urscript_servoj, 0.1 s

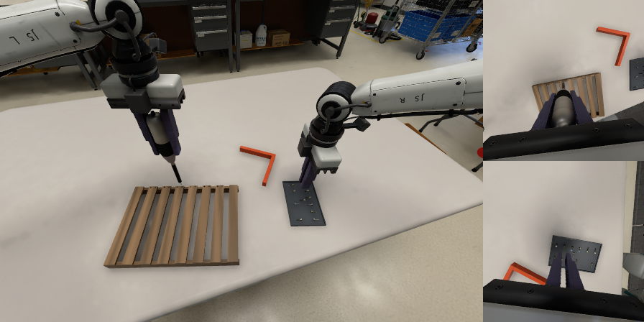R joints 109 30 -127 94 -74 62 141, 485 -173 55, 0 0 -100, -100 -7 0, 10. L joints 101 39 -91 94 -79 96 55, 475 186 192, -4 0 -100, 0 -100 0, 36. Torso joints 308. Base. Head 1 48. Camera 149 2 515, 67 2 -74, 2 -100 0
servoj([1.8955, 0.5205, -2.2208, 1.6458, -1.2956, 1.0852, 2.4662]) # right
rq_move(236) # right
servoj([1.7648, 0.6783, -1.5940, 1.6368, -1.3780, 1.6805, 0.9642]) # left
rq_move(184) # left
set_torso([0.308])
set_base([0.000, 0.000, 0.0000])
set_head([0.0232, 0.8384])

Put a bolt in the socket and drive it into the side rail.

servoj([1.8638, 0.5193, -2.2320, 1.6359, -1.3189, 1.0587, 2.4584]) # right
servoj([1.7666, 0.6778, -1.5928, 1.6362, -1.3766, 1.6826, 0.9645]) # left
rq_move(203) # left
set_base([0.000, 0.000, 0.0006])
